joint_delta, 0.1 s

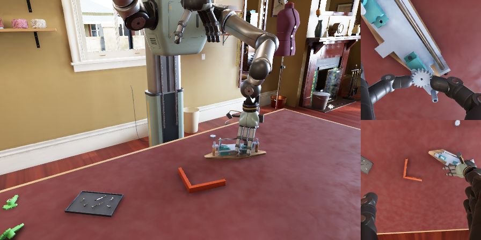R joints 135 36 -109 115 -84 36 74, 453 -175 1240, 0 0 -100, 0 100 0, 126, tips 0 -75 145, 23 74 147, 0 74 147, -23 74 147. L joints 66 11 -92 70 -78 -22 83, 525 48 816, 2 6 -100, -43 90 5, 23, tips 0 22 129, 23 -89 140, 0 -19 129, -23 -87 142. Torso joints 824. Base. Camera 1123 -669 1256, -79 50 -35, 54 84 -2

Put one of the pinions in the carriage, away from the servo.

Ri500500500m500500500r500500500 L499501500501501500499485t500493497i500499500m500510496r500498498 B500500500
